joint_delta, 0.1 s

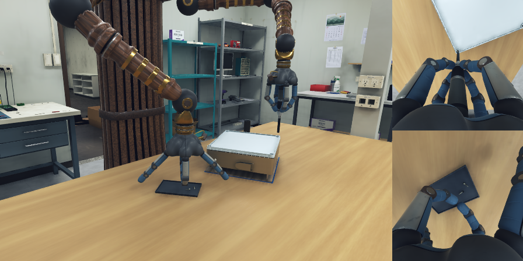R joints 46 72 -130 90 67 -52 98, 594 -267 793, 0 0 -100, 77 -64 0, 6, tips 0 -13 163, 146 0 157, 0 12 163, -146 0 158. L joints 43 97 -128 102 -92 52 -78, 654 280 1001, 2 1 -100, -71 -70 -2, 22, tips 0 20 177, 19 -2 177, -4 -22 177, -22 3 178. Torso joints 532. Base. Camera 1210 -852 1198, -67 70 -25, 72 69 1

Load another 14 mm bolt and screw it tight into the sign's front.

R499498500497500501499501t500500500i500500500m500500500r500500500 L500501500500500500500485t500477486i466501475m501534476r536499475 B500500500
